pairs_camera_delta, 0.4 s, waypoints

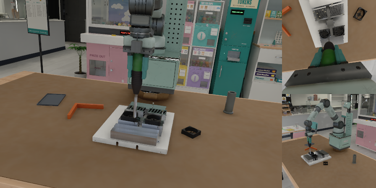R -12 -67 768, -7 94 33, 98 13 -18, 37. Camera 428, 7 -94 -33

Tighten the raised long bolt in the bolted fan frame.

position x=-24 y=-54 z=+22 grip=-37
